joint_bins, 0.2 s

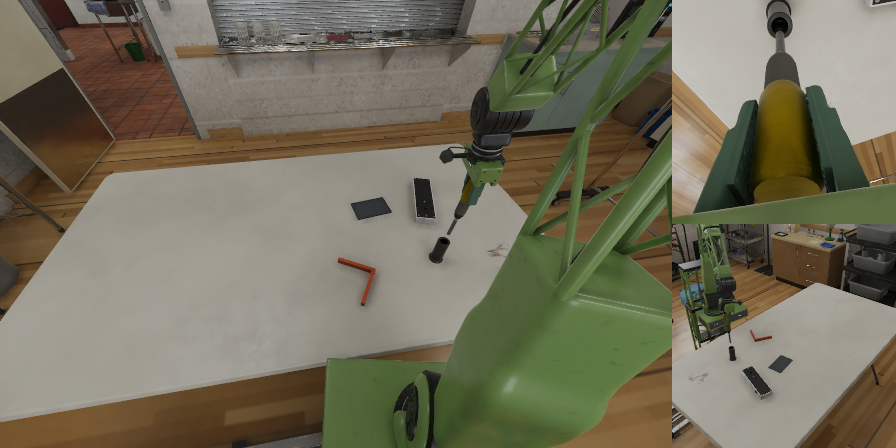R joints 13 12 133 -13 35 -92, 539 -143 286, 1 -12 -99, 100 -2 1, 34. Torso joints 587. Base. Head 2 48. Camera 19 197 747, 67 2 -74, 3 -100 0

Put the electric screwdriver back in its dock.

127 132 131 126 121 132 0 128 128 128 128 128 128
